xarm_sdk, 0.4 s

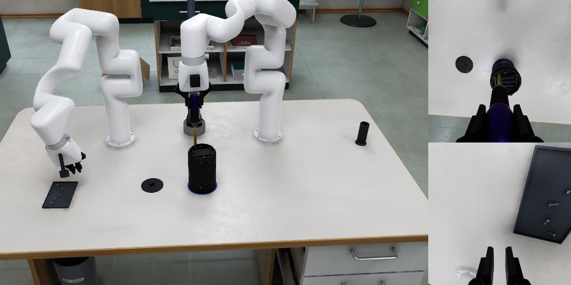R 385 -453 102, -28 19 -94, 5 -97 -22, 15. L 369 -3 355, 0 1 -100, -9 100 1, 35. Camera 1772 -24 1119, -83 5 -56, 6 100 0
right.set_servo_cartesian([385.4, -452.5, 101.7, -167.0, 15.5, 6.8])
right.set_gripper_position(143)
left.set_servo_cartesian([369.5, -3.3, 355.3, 179.7, -0.1, -174.9])
left.set_gripper_position(331)

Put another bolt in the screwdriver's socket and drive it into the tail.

right.set_servo_cartesian([384.7, -493.0, 82.8, -176.4, 15.3, -9.3])
left.set_servo_cartesian([369.5, -3.4, 356.4, 179.7, 0.0, -174.8])
left.set_gripper_position(0)
